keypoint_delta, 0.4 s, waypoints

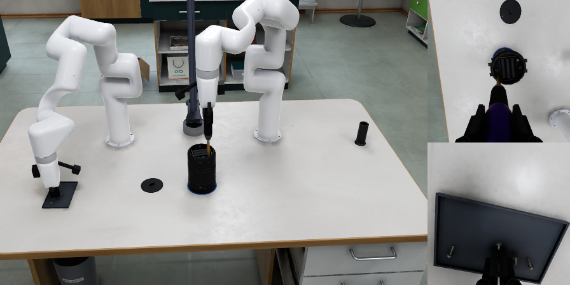R -589 1091 1307, 0 100 0, 24 0 -97, 2. L -18 786 1349, 0 100 0, -11 0 99, 35. Camera 1119, 0 56 83, 100 0 0

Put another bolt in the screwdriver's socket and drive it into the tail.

R500501500501500496499500504 L500505500504500466496500534
